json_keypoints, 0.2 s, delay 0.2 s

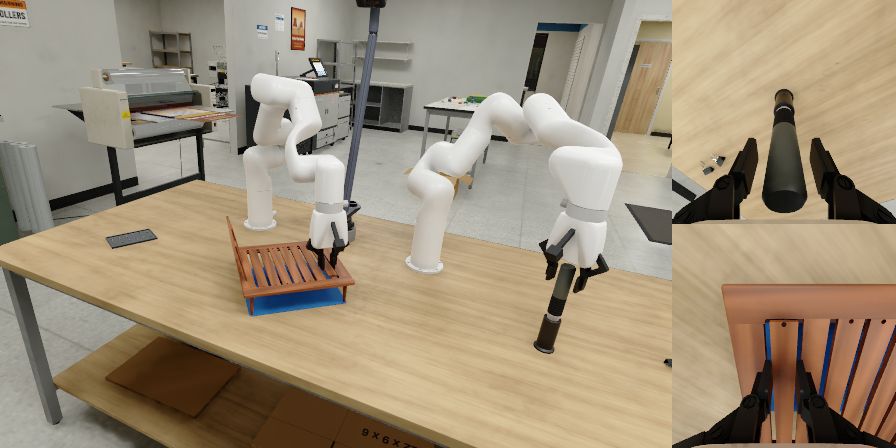R 372 112 105, 4 4 -100, 68 -73 0, 24. L 337 699 202, 0 0 -100, -50 -87 0, 56. Camera 1315 540 646, -85 -37 -38, -42 91 5
{"right": {"points": [367.6, 107.8, 224.4, 357.0, 128.1, 104.5, 386.8, 96.0, 104.5]}, "left": {"points": [336.2, 699.1, 321.8, 317.5, 665.8, 201.8, 355.6, 731.6, 201.7]}}

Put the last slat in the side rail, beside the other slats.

{"right": {"points": [369.6, 109.7, 222.7, 359.5, 126.7, 102.8, 386.2, 98.1, 102.8]}, "left": {"points": [336.0, 699.3, 319.3, 317.4, 666.2, 199.3, 355.5, 731.9, 199.3]}}
